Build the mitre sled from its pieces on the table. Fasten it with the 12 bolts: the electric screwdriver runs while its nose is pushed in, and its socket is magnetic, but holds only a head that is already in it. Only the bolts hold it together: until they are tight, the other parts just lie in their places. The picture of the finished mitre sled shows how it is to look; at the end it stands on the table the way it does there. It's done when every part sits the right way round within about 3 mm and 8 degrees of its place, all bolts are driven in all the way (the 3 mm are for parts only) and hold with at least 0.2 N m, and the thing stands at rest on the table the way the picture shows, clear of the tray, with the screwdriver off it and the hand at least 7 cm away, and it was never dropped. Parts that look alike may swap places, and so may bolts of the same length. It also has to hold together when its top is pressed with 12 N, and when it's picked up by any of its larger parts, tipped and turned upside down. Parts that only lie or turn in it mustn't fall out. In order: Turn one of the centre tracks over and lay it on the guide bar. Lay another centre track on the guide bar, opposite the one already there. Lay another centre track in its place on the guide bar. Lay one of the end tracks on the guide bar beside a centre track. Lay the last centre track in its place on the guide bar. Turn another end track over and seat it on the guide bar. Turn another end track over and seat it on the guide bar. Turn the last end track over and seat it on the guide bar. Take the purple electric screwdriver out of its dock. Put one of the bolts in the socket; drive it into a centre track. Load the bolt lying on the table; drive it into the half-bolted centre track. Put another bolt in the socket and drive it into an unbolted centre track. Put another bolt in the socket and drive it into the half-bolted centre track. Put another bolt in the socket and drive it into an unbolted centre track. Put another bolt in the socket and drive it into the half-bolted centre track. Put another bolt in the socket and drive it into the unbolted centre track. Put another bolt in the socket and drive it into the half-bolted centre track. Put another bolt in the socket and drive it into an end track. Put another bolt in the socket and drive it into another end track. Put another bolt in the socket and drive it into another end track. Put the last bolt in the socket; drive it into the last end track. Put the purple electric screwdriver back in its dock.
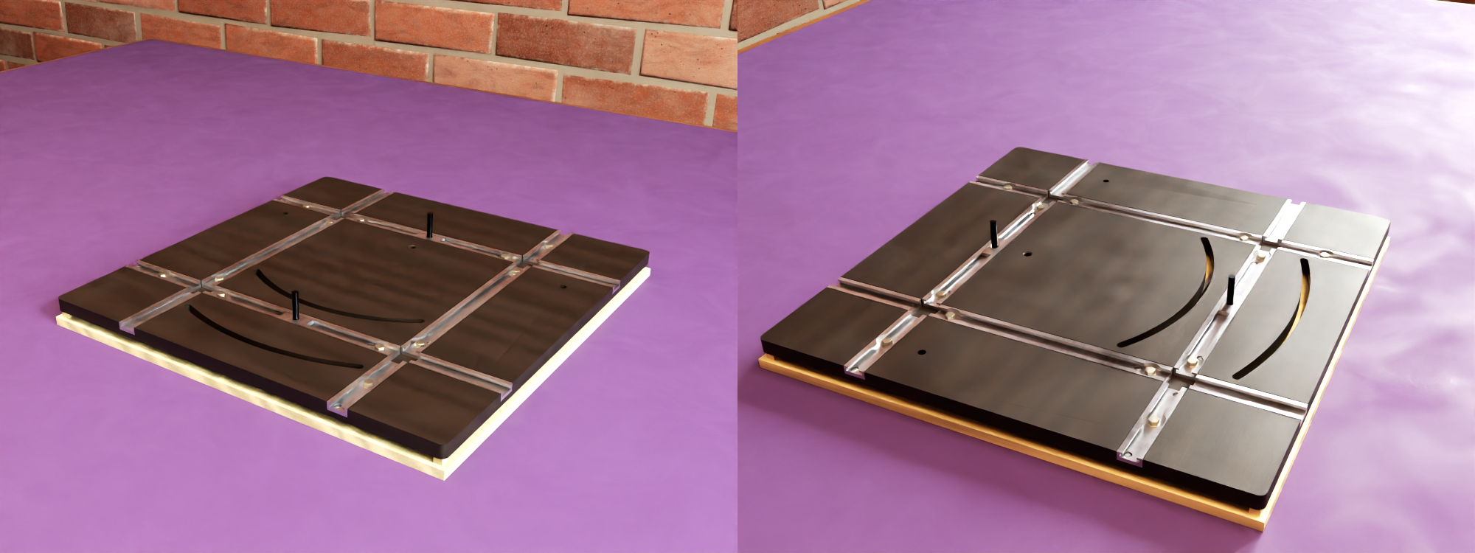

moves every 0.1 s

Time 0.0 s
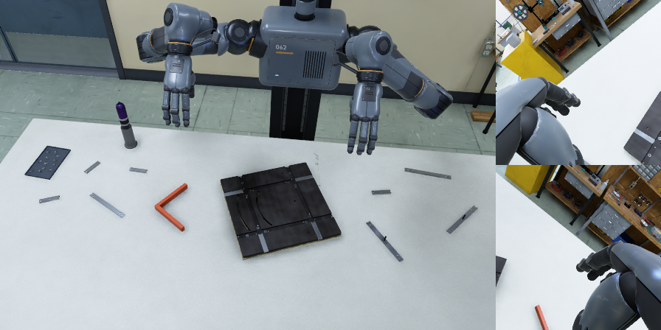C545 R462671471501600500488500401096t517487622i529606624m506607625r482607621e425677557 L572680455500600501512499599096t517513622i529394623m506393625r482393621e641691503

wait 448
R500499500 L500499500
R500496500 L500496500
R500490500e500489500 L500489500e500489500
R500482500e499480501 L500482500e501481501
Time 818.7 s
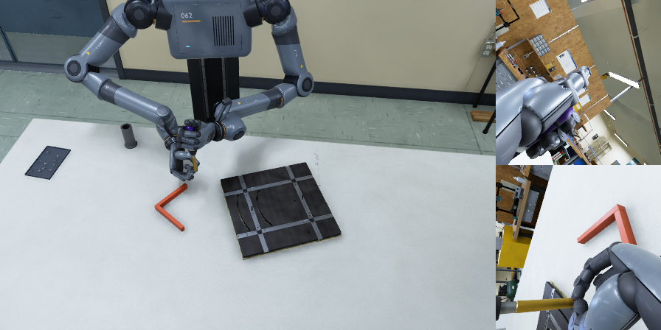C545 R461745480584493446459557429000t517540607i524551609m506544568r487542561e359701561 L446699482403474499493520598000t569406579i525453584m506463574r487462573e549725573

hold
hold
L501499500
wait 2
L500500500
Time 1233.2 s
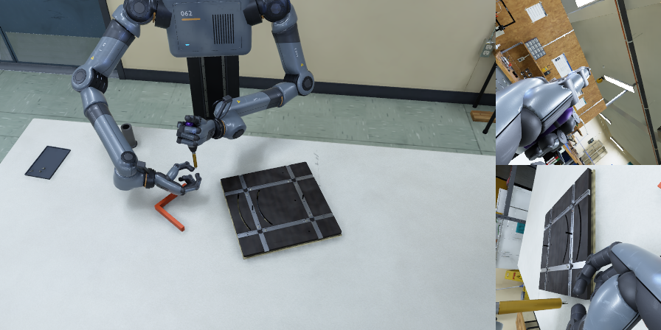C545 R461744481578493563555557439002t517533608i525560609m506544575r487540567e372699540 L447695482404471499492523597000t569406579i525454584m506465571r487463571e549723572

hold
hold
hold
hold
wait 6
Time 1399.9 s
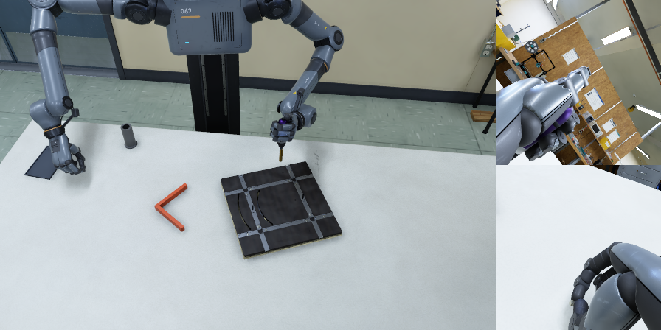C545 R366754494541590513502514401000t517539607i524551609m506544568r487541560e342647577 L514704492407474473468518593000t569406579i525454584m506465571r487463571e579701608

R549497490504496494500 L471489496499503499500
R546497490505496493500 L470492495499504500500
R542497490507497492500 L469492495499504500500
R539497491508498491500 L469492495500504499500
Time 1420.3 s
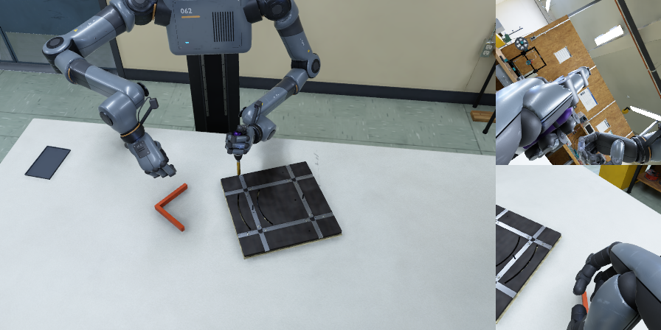C545 R445710457524592532535523409003t517532607i525560609m506544575r487540567e363664530 L482710482408472471465523591000t569406579i525454584m506465571r487463571e558719595

R494470488477496516500 L506511501500498500500
R494475488480496514500 L504509501
R495480490483497511500 L502508500
R497487493488498507500 L501506499
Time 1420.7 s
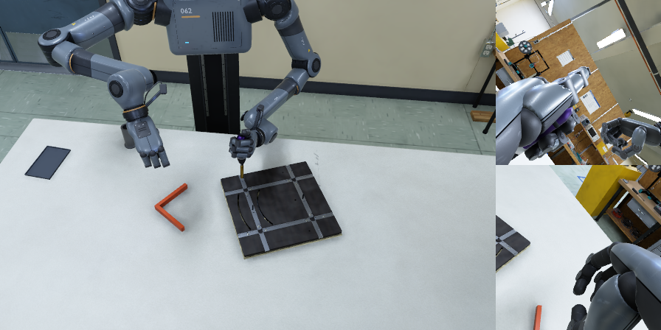C545 R442700451504600505537503407003t517532607i525560609m506544575r487540567e362660530 L484714483409471470463523590000t569406579i525454584m506465571r487463571e558719595

R498493495493499504500 L500505499
R499496498496499502500
hold
R499500500500500500500
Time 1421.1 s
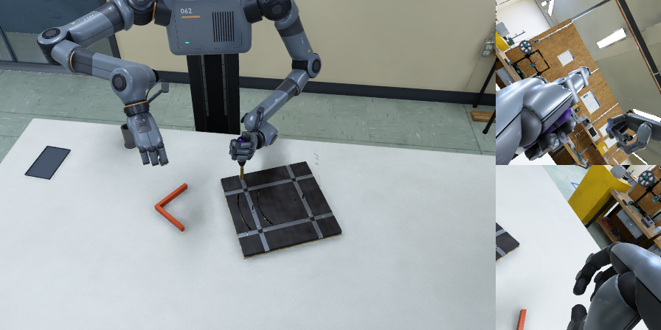C545 R442699450502600500538500408003t517532607i525560609m506544575r487540567e362660530 L484715482409471470463523590000t569406579i525454584m506465571r487463571e558719595

hold
hold
hold
L500500501
hold
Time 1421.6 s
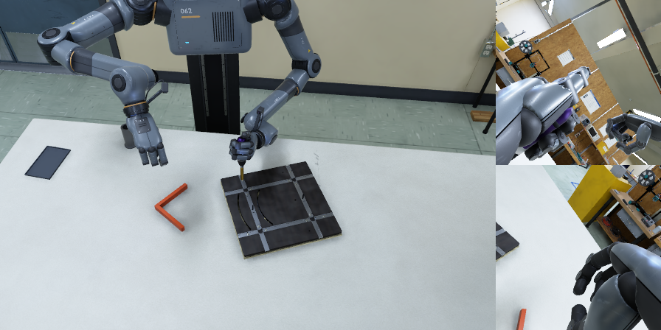C545 R441699450502600501538500408003t517532607i525560609m506544575r487540567e362660530 L484715482409471470463523590000t569406579i525454584m506465571r487463571e558719595

hold
hold
hold
L500500500501500499500
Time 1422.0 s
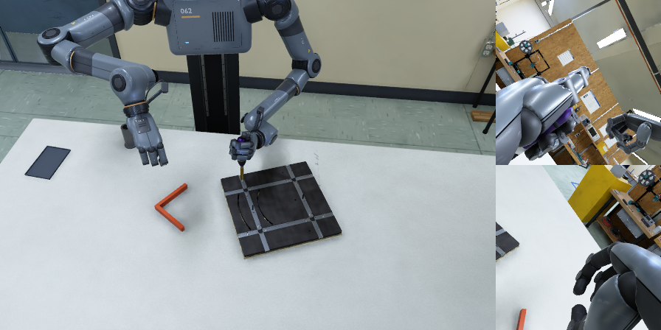C545 R441699450502600501538500408003t517532607i525560609m506544575r487540567e362660530 L484715482409471470463523590000t569406579i525454584m506465571r487463571e558719595

L501501500
L501501501
L500502501
L500502500
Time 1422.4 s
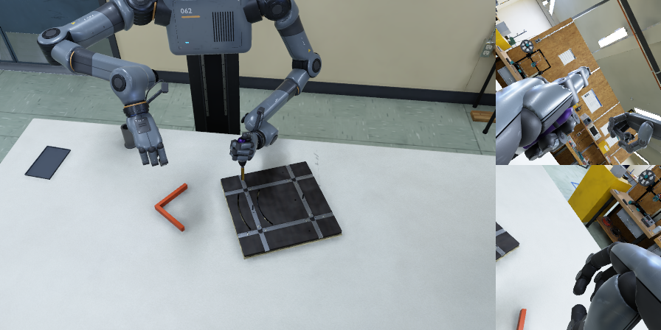C545 R441699450502600501538500408003t517532607i525560609m506544575r487540567e362660530 L484716483409472470463522590000t569406579i525454584m506465571r487463571e559719595

L500502500
L500503500
L500505500500499499500
L500505500
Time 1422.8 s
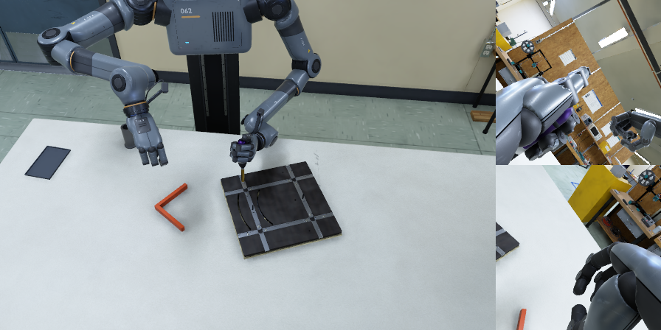C545 R441699450502600501538500408003t517532607i525560609m506544575r487540567e362660530 L484718482409472469463522590000t569406579i525454584m506465571r487463571e558719595

L500504500
L500499500
hold
hold
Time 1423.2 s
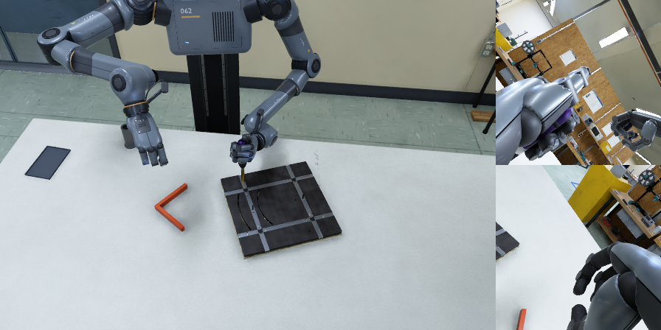C545 R441699450502600501538500408003t517532607i525560609m506544575r487540567e362660530 L484718482409472469463522590000t569406579i525454584m506465571r487463571e558719595

hold
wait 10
L500500499
hold
L501501500
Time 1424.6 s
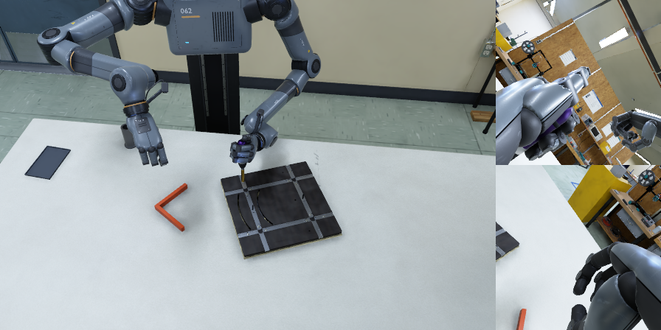C545 R441699450502600501538500408003t517532607i525560609m506544575r487540567e362660530 L484718482409472469463522590000t569406579i525454584m506465571r487463571e558719595

L502501502
L500501502
L499501501
L499501500
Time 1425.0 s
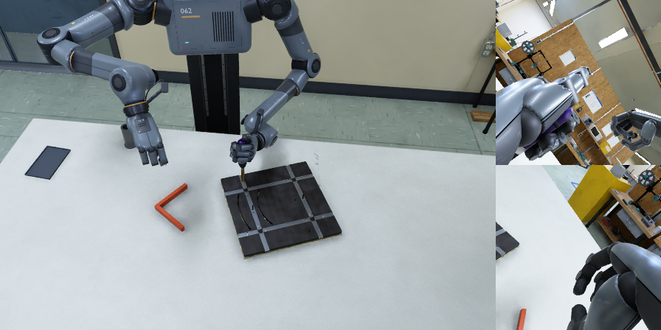C545 R441699450502600500538500408003t517532607i525560609m506544575r487540567e362660530 L484718483409472469463522590000t569406579i525454584m506465571r487463571e558719595

L499500499
L500500499
hold
L501499500
hold
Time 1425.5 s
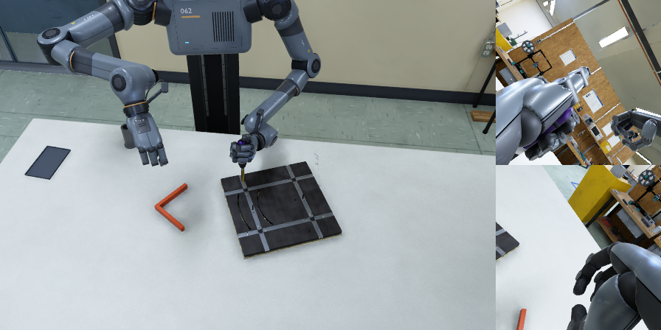C545 R441699450502600501538500408003t517532607i525560609m506544575r487540567e362660530 L484718482409473469463522590000t569406579i525454584m506465571r487463571e558719595

L501499501
hold
hold
L500500500
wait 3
L500500500
hold
L500501500
L500503500
L500504501
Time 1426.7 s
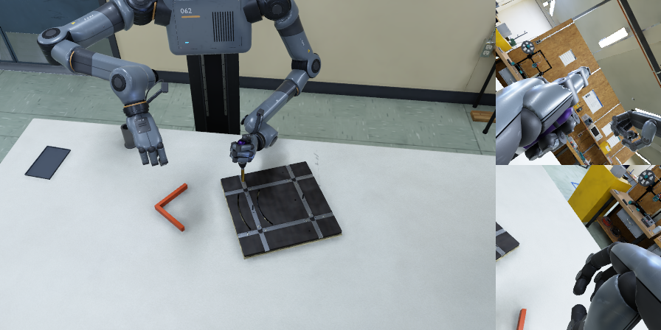C545 R441699450502600500538500408003t517532607i525560609m506544575r487540567e362660530 L484718482409473469463522590000t569406579i525454584m506465571r487463571e558719595

L501505501
L501505501
L501505500
L501505500
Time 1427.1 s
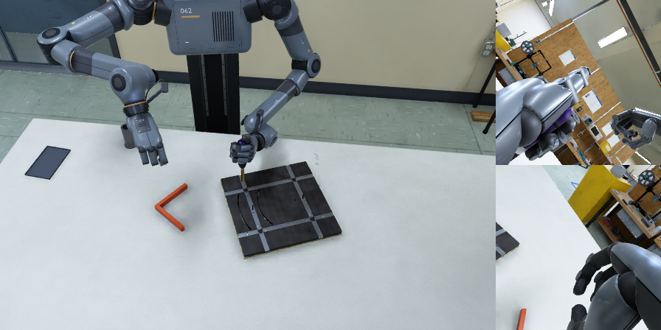C545 R441699450502600500538500408003t517532607i525560609m506544575r487540567e362660530 L484719483409473469463523590000t569406579i525454584m506465572r487463572e558719595

L501505500
hold
L502505500
L502506500
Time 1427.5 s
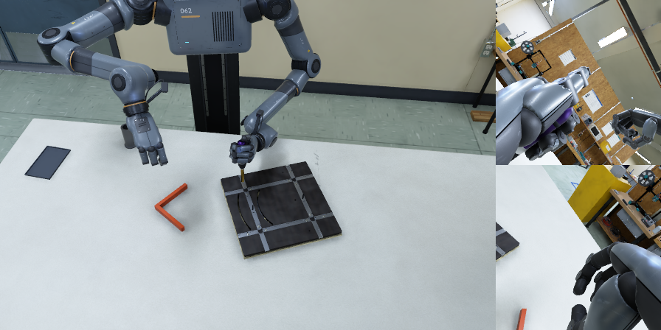C545 R441699450502600500538500408003t517532607i525560609m506544575r487540567e362660530 L484719483409473469463523590000t569406579i525454584m506465572r487463572e558719595

L501506500501500500500
L501505500502500500500
L502506500503500500500
L502506499503500500500
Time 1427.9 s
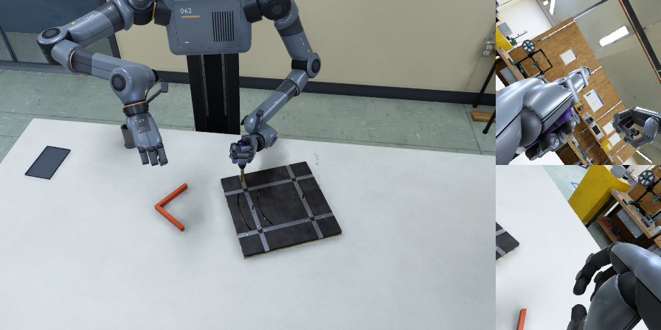C545 R441699450502600500538500408003t517532607i525560609m506544575r487540567e362660530 L484720483409474469463522590000t569406579i525454584m506465572r487463572e558719595

L502506499504500500500
hold
L501506501503500500500
L501506501
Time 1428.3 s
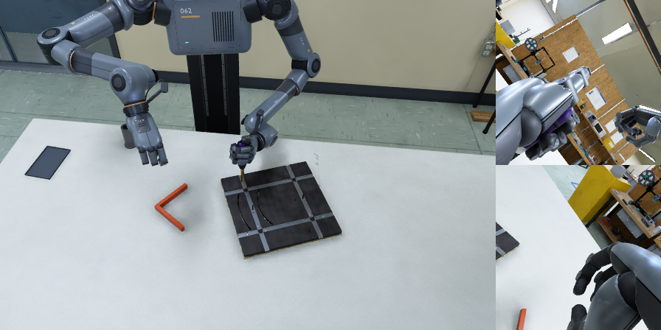C545 R441699450502600500538500408003t517532607i525560609m506544575r487540567e362660530 L484720482408475469464520591000t569406579i525454584m506465572r487463572e558719595

hold
L502506501502500500500
hold
hold
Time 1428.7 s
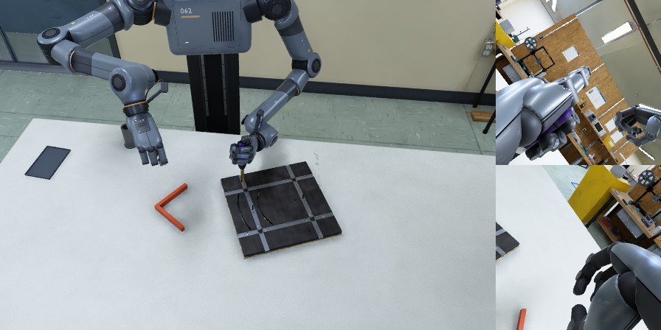C545 R441699450502600500538500408003t517532607i525560609m506544575r487540567e362660530 L484720482408475469464520591000t569406579i525454584m506465572r487463572e559719595

Le502499501
L502506501
hold
L502507501
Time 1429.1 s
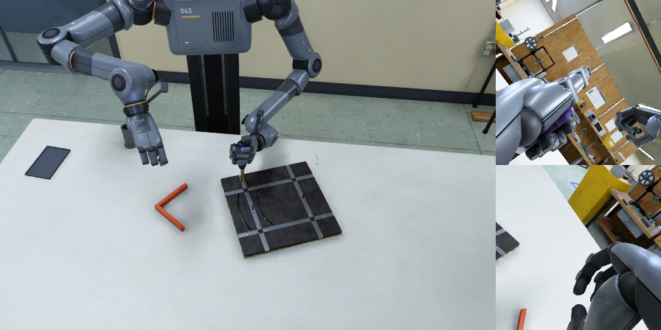C545 R441699450502600500538500408003t517532607i525560609m506544575r487540567e362660530 L484720482408475469464520591000t569406579i525454584m506465572r487463572e559718595

hold
hold
hold
hold
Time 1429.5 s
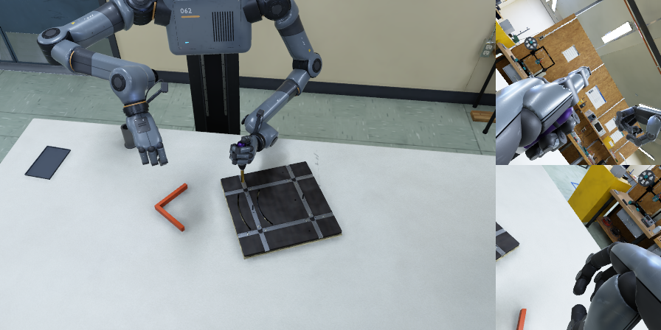C545 R441699450502600500538500408003t517532607i525560609m506544575r487540567e362660530 L484720482408475469464520591000t569406579i525454584m506465572r487463572e559718595

hold
L502507501
hold
hold
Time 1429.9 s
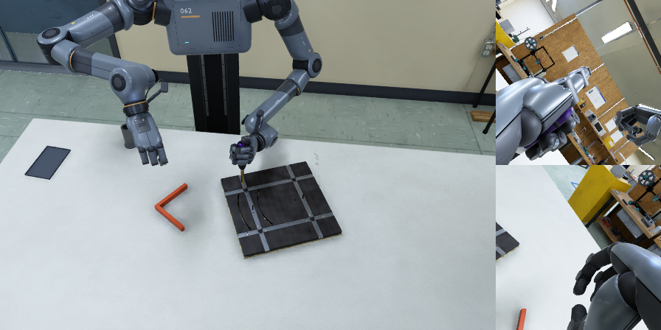C545 R441699450502600500538500408003t517532607i525560609m506544575r487540567e362660530 L484720482408475469464520591000t569406579i525454584m506465572r487463572e559718594

hold
hold
hold
L502507500
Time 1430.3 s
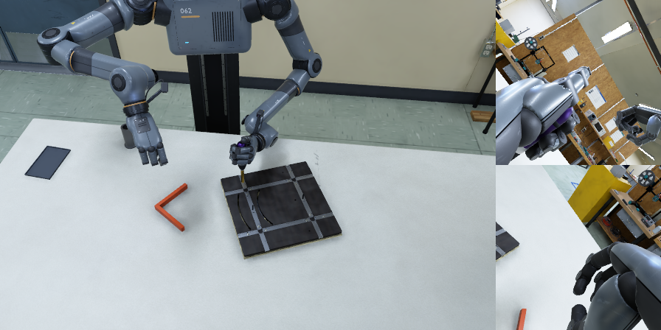C545 R441699450502600500538500408003t517532607i525560609m506544575r487540567e362660530 L484720482408475469464520591000t570406579i525454584m506465572r487463572e559718594

hold
Li500500498m500499500r500499500
Lr500499500
Li500501497m500499495r500500495
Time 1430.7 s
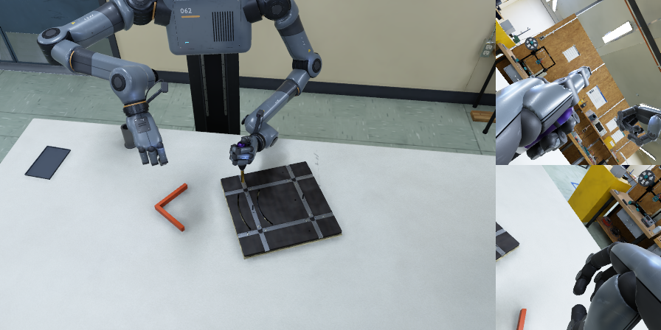C545 R441699450502600500538500408003t517532607i525560609m506544575r487540567e362660530 L484721482408476469464520591000t570407579i525453584m506464574r487462574e559718595

Li500500498m500498500r500499499
L501506501
Lm500498500
Lm500499500r500499499
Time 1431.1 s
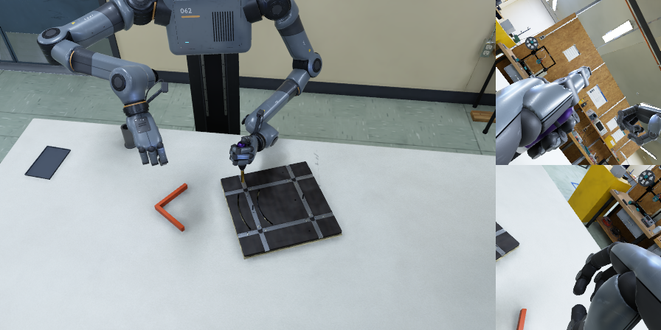C545 R441699450502600500538500408003t517532607i525560609m506544575r487540567e362660530 L484721482408476469464520591000t570407579i525452585m506463575r487461574e559718595

Lm500499499
Lr500499499
Li500502496m500500492r500502493
hold
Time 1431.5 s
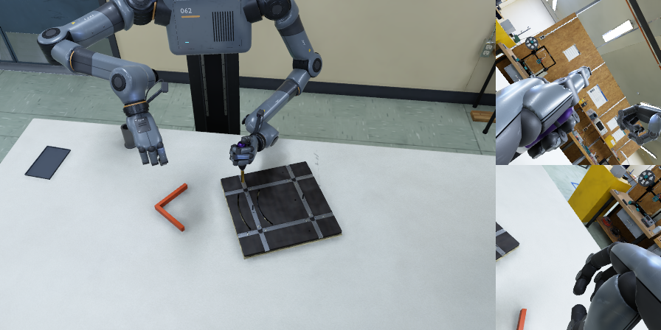C545 R441699450502600500538500408003t517532607i525560609m506544575r487540567e362660530 L484721482408477469464520591000t570407579i525452584m506464574r487461574e559718595

hold
hold
hold
hold
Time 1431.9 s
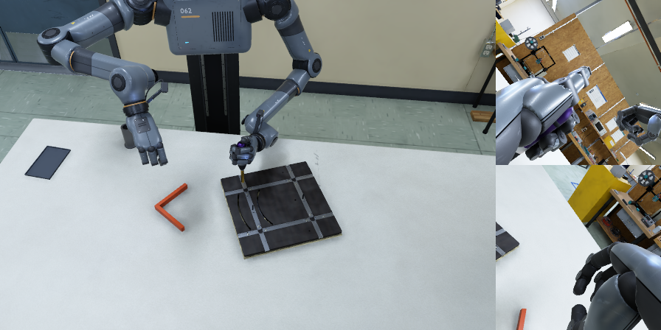C545 R441699450502600500538500408003t517532607i525560609m506544575r487540567e362660530 L484721482408476469464520591000t570406579i525454583m506465572r487463572e559718595

Li500501498
hold
hold
hold
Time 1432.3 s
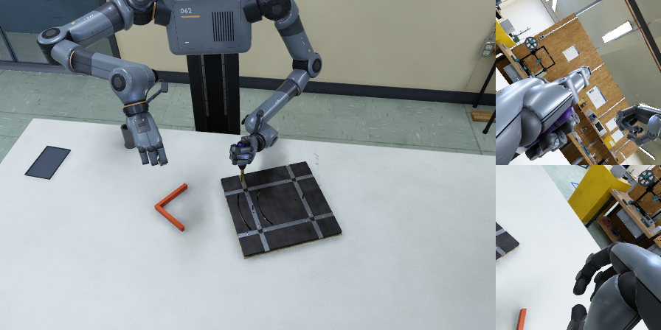C545 R441699450502600500538500408003t517532607i525560609m506544575r487540567e362660530 L484721482408476469464520591000t570407579i525454584m506465572r487463572e559718594

hold
hold
hold
hold
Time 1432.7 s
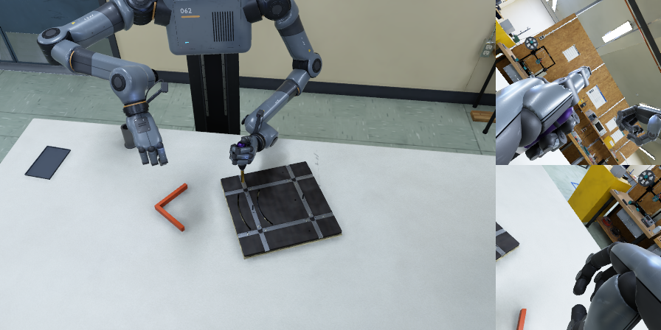C545 R441699450502600500538500408003t517532607i525560609m506544575r487540567e362660530 L484721482408476469464520591000t570407579i525454584m506465572r487463572e559718594

Lm500499496
hold
hold
hold
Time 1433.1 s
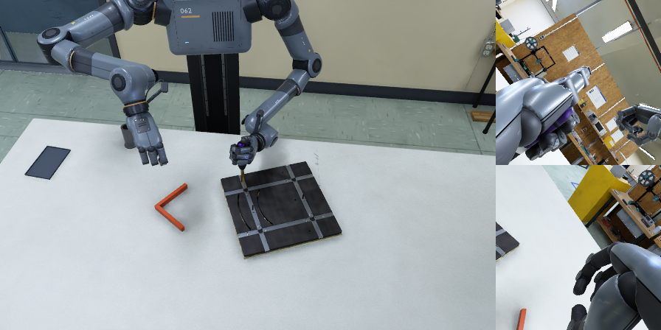C545 R441699450502600500538500408003t517532607i525560609m506544575r487540567e362660530 L484721482408476469464520591000t570407579i525454584m506465572r487463572e559718594

hold
hold
hold
hold
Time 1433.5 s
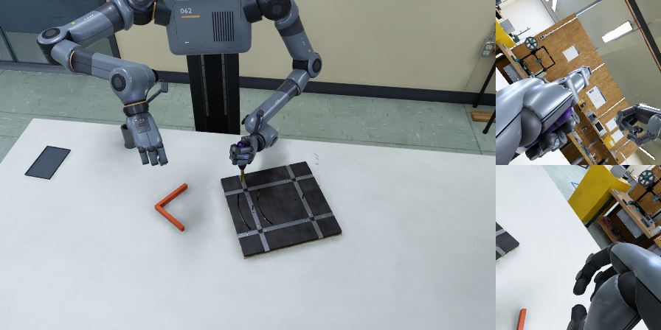C545 R441699450502600500538500408003t517532607i525560609m506544575r487540567e362660530 L484721482408476469464520591000t570407579i525454584m506465572r487463572e559718594

hold
hold
hold
hold
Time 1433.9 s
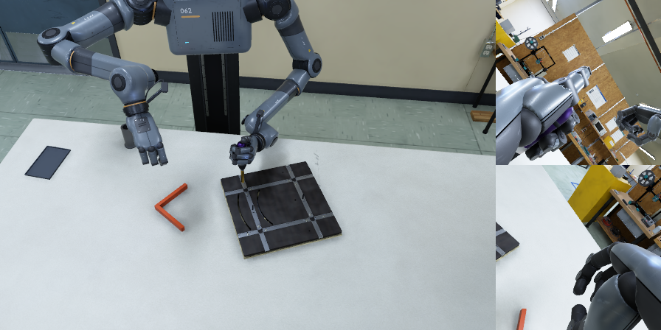C545 R441699450502600500538500408003t517532607i525560609m506544575r487540567e362660530 L484721482408476469464520591000t570407579i525454584m506465572r487463572e559718594

hold
hold
hold
hold
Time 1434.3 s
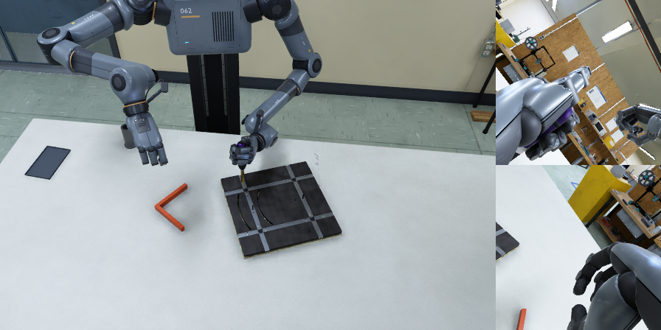C545 R441699450502600500538500408003t517532607i525560609m506544575r487540567e362660530 L484721482408476469464520591000t570407579i525454584m506465572r487463572e559718594

hold
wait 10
L502505501
L502503501
L502499501
